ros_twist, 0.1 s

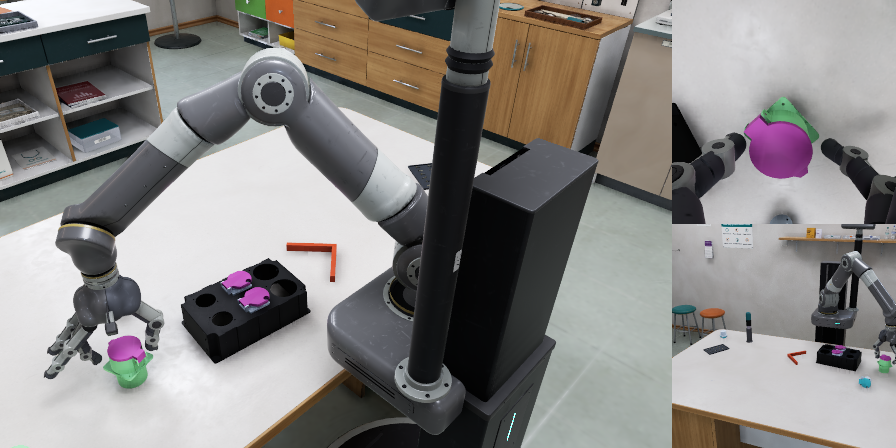R 449 423 85, 0 0 -100, 43 90 0, 80, tips 0 -53 176, 30 124 157, 0 50 178, -30 122 159. Base. Camera -377 686 915, 57 -59 -57, -71 -70 1

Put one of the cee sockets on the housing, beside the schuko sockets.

twist: {linear: {x: 0.000, y: 0.000, z: 0.000}, angular: {x: 0.00, y: 0.00, z: 0.00}}
gripper: {position: 0.060}
thumb: {thumb_x: 0.000, thumb_y: 0.050, thumb_z: 0.000}
index: {index_x: 0.000, index_y: 0.000, index_z: 0.000}
middle: {middle_x: 0.000, middle_y: -0.051, middle_z: 0.000}
ring: {ring_x: 0.000, ring_y: 0.000, ring_z: 0.000}
cmd_vel: {linear: {x: 0.000, y: 0.000}, angular: {z: 0.00}}
